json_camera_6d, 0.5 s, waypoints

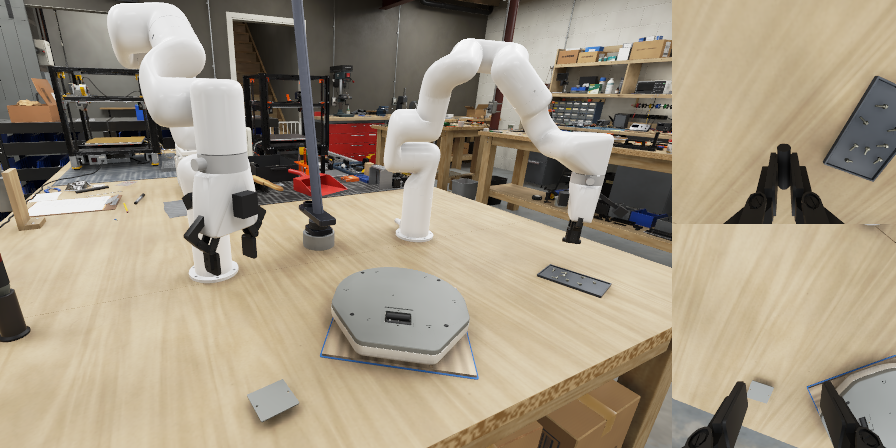R -180 54 623, -2 94 34, 56 -28 78, 72. L 684 28 1041, -1 94 34, -43 30 -85, 12. Camera 456, 2 -94 -34
{"right": {"position": [-0.180, 0.054, 0.623], "rotation": [-0.825, -0.208, 0.526, 0.565, -0.276, 0.778], "gripper": 0.072}, "left": {"position": [0.684, 0.028, 1.041], "rotation": [0.901, 0.154, -0.405, -0.433, 0.300, -0.850], "gripper": 0.012}}

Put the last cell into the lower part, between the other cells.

{"right": {"position": [-0.180, 0.054, 0.623], "rotation": [-0.825, -0.207, 0.526, 0.565, -0.276, 0.778], "gripper": 0.072}, "left": {"position": [0.569, 0.048, 0.969], "rotation": [0.513, 0.303, -0.803, -0.859, 0.164, -0.486], "gripper": 0.000}}
